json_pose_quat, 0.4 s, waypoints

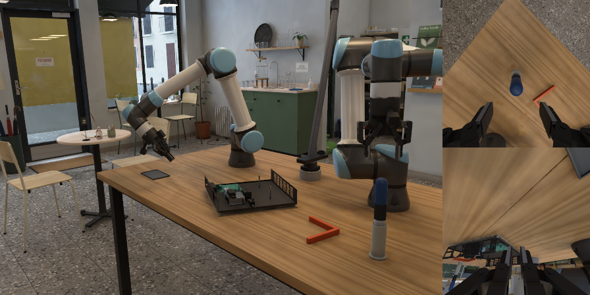R 526 -405 135, -42 50 -76, -77 -64 0, 12. L 446 591 305, 6 6 -100, 67 -74 0, 69. Camera 1423 1109 567, -61 -76 -22, -78 63 -3
{"right": {"position": [0.526, -0.405, 0.135], "rotation": [0.148, -0.849, 0.397, 0.316], "gripper": 0.012}, "left": {"position": [0.446, 0.591, 0.305], "rotation": [0.015, -0.932, -0.360, -0.039], "gripper": 0.069}}

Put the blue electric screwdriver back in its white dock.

{"right": {"rotation": [0.146, -0.850, 0.395, 0.316]}, "left": {"position": [0.446, 0.591, 0.333], "rotation": [0.014, -0.932, -0.360, -0.037]}}
